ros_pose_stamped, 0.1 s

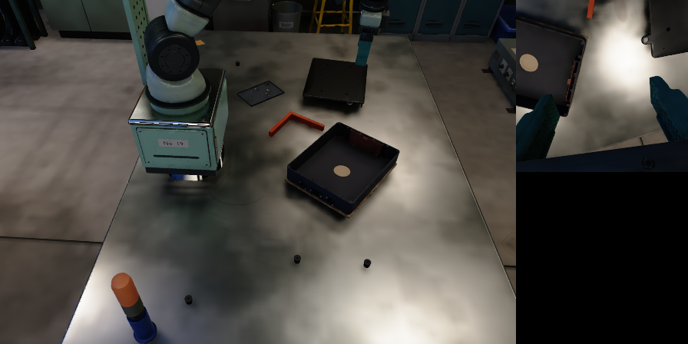R 479 160 287, -3 3 -100, 17 99 2, 93. Camera 266 -872 831, -5 70 -71, 100 7 -1
pose: {position: {x: 0.4792, y: 0.1595, z: 0.2867}, orientation: {x: -0.085, y: -0.996, z: -0.012, w: 0.015}}
gripper: {position: 0.0929}

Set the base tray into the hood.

pose: {position: {x: 0.4797, y: 0.1692, z: 0.2667}, orientation: {x: -0.163, y: -0.986, z: -0.025, w: 0.025}}
gripper: {position: 0.0810}
